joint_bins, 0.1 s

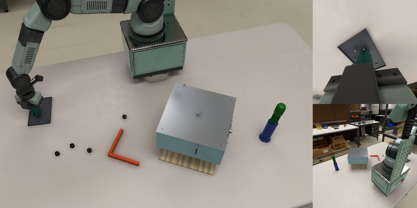R joints 79 66 5 80 -9 34 -43, 138 -571 20, 0 0 -100, -45 -89 0, 5. Camera 1046 -285 1085, -60 17 -78, 27 96 0

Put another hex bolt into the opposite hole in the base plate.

125 121 127 136 129 127 132 1
